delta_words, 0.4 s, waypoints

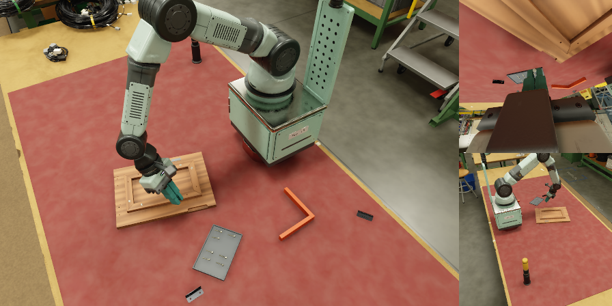R -164 832 545, 41 89 -20, 43 0 90, 6. Camera 1690, -1 76 65, 100 1 0

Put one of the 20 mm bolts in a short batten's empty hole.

R left 109 down 10 away 68 tipaway 13 cw 5 tipleft 24 close 6
